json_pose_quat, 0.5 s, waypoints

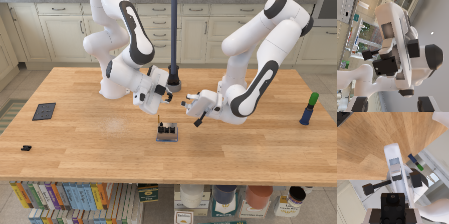R 458 -22 242, -14 81 -57, -77 27 58, 24. L 452 61 223, 1 -94 34, 43 31 85, 56. Camera 1416 6 894, -79 -2 -61, -2 100 0
{"right": {"position": [0.458, -0.022, 0.242], "rotation": [0.142, -0.409, 0.785, 0.444], "gripper": 0.024}, "left": {"position": [0.452, 0.061, 0.223], "rotation": [0.798, 0.560, 0.131, -0.179], "gripper": 0.056}}

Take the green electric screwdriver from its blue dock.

{"right": {"position": [0.440, -0.015, 0.178], "rotation": [-0.023, -0.183, 0.910, 0.371], "gripper": 0.016}, "left": {"position": [0.430, 0.173, 0.222], "rotation": [0.794, 0.607, 0.015, -0.017]}}
